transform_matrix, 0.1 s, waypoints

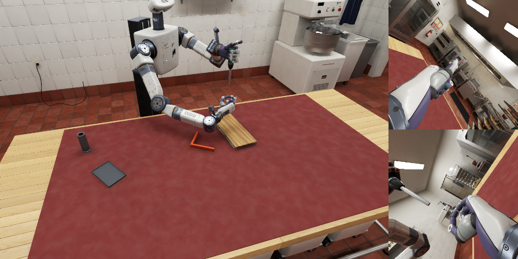R 621 -132 180, -42 86 30, 91 40 12, 0, tips 18 41 106, 19 54 107, 7 45 63, -10 43 56, -22 42 51. L 643 -200 443, 35 -94 3, -93 -35 -9, 0, tips 66 -95 79, 22 -44 76, 5 -41 75, -11 -39 74, -29 -45 76. Base. Camera 1061 -1288 833, -40 70 -59, 87 50 0
right matrix: 0.019 0.907 -0.421 0.621 -0.321 0.404 0.856 -0.132 0.947 0.119 0.299 0.180; gripper: 0.000; thumb: 0.018 0.041 0.106; index: 0.019 0.054 0.107; middle: 0.007 0.045 0.063; ring: -0.010 0.043 0.056; little: -0.022 0.042 0.051
left matrix: -0.090 -0.934 0.345 0.643 -0.005 -0.346 -0.938 -0.200 0.996 -0.086 0.027 0.443; gripper: 0.000; thumb: 0.066 -0.095 0.079; index: 0.022 -0.044 0.076; middle: 0.005 -0.041 0.075; ring: -0.011 -0.039 0.074; little: -0.029 -0.045 0.076
base: 0.000 0.000 0.000

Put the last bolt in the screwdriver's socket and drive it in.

right matrix: 0.019 0.909 -0.415 0.621 -0.334 0.397 0.855 -0.133 0.943 0.122 0.311 0.180; gripper: 0.001; thumb: 0.019 0.044 0.104; index: 0.020 0.051 0.105; ring: -0.010 0.042 0.056; little: -0.021 0.041 0.051
left matrix: -0.086 -0.916 0.391 0.644 -0.013 -0.391 -0.920 -0.200 0.996 -0.084 0.022 0.390; thumb: 0.064 -0.096 0.080; index: 0.022 -0.044 0.073; middle: 0.005 -0.043 0.071; ring: -0.011 -0.040 0.071; little: -0.029 -0.045 0.075
base: -0.001 0.000 -0.001
